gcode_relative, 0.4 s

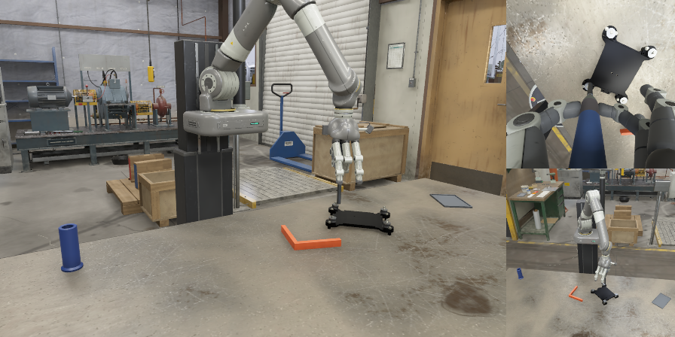R 489 221 151, 0 0 -100, 88 -47 0, 23, tips 0 -26 157, 30 94 176, 0 20 160, -30 94 176. Base. Camera 1335 -644 426, -83 52 -22, 53 85 0

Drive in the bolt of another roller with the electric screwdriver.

G91 G1 X0.0 Y0.0 Z0.0 A0.0 B0.0 C0.0 S7.7
